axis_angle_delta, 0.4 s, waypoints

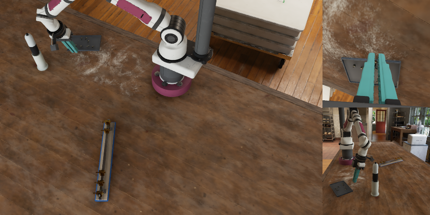R 85 -444 806, -27 6 -96, 34 -93 -16, 6. Camera 763 382 1848, -48 -27 -84, -49 87 -1

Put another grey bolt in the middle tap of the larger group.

position: 6.2 6.4 0.4; rotation: 0.23 0.32 0.92 42.8; gripper: 0.7
